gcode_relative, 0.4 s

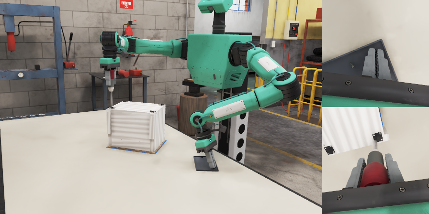R 710 -80 329, -1 0 -100, 85 52 0, 36. L 485 410 20, -12 34 -93, 94 34 0, 3. Base. Camera 1371 1210 559, -58 -78 -24, -80 60 2

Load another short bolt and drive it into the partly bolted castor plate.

T1 G91 G1 X0.4 Y0.5 Z-0.6 A0.0 B0.0 C0.0 S26.7
T2 G91 G1 X1.8 Y-4.1 Z-0.7 A-4.4 B-1.5 C0.1 S6.6
